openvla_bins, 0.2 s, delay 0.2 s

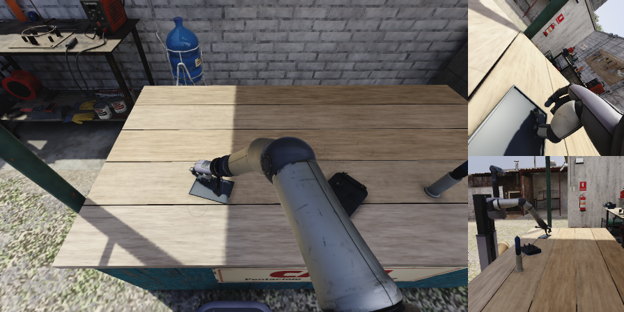R -129 84 771, -22 54 81, -87 -49 9, 9, tips 15 24 91, 14 55 91, 5 36 62, -8 34 55. Base. Head 0 50. Camera 663, 0 -64 -77

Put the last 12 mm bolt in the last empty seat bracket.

128 132 131 128 125 124 29 128 128 128 128 128 128 128 128 128 128 128 128 128 128 128 128 128
